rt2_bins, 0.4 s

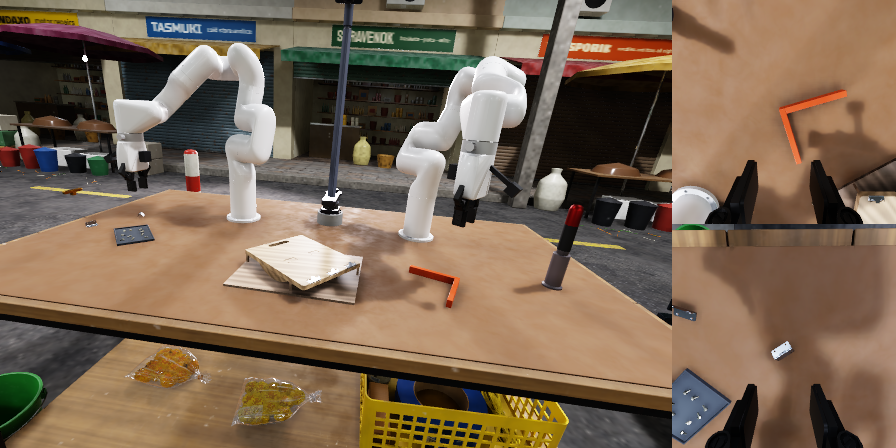R 148 -691 121, 0 0 -100, -100 1 0, 46. L 401 382 190, 0 0 -100, 79 -61 0, 46. Camera 1171 142 391, -94 -9 -32, -12 99 7

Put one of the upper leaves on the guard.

0 127 129 120 128 128 36 122 128 128 128 128 128 128 122
